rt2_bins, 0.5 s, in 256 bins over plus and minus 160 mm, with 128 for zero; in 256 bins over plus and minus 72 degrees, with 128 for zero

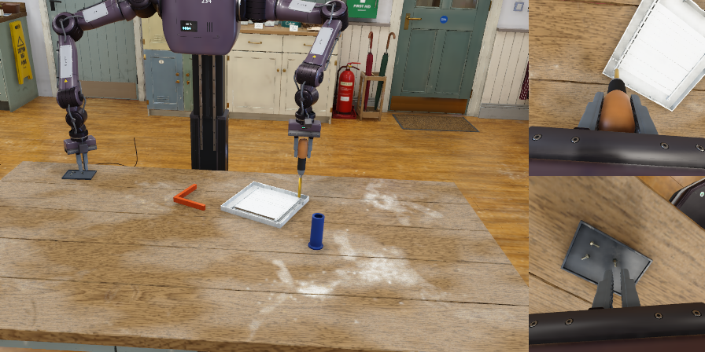R 295 -440 36, 0 0 -100, -62 78 0, 10. L 406 415 191, 0 0 -100, 0 -100 0, 35. Base. Camera 2054 354 862, -91 -4 -42, -6 100 4

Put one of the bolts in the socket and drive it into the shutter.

0 128 128 128 128 128 128 232 129 128 125 128 128 128 198 128 128 128
